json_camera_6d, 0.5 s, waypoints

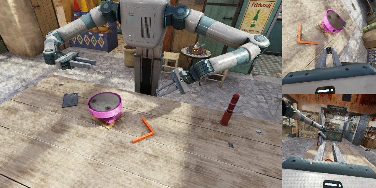R -251 -150 797, 95 20 -25, -32 56 -77, 30. L 105 -8 867, -69 41 60, -39 -91 17, 22. Base. Camera 698, 2 -81 -59
{"right": {"position": [-0.251, -0.150, 0.797], "rotation": [0.017, -0.806, -0.592, -0.324, 0.555, -0.766], "gripper": 0.030}, "left": {"position": [0.105, -0.008, 0.867], "rotation": [-0.609, 0.117, -0.785, -0.388, -0.907, 0.166], "gripper": 0.022}, "base": [0.000, 0.000, 0.000]}

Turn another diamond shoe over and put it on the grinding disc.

{"right": {"position": [-0.193, -0.136, 0.780], "rotation": [0.017, -0.806, -0.592, -0.324, 0.555, -0.766], "gripper": 0.030}, "left": {"position": [-0.003, -0.067, 0.802], "rotation": [-0.406, -0.503, -0.763, 0.176, -0.862, 0.475], "gripper": 0.000}, "base": [0.000, 0.000, 0.000]}
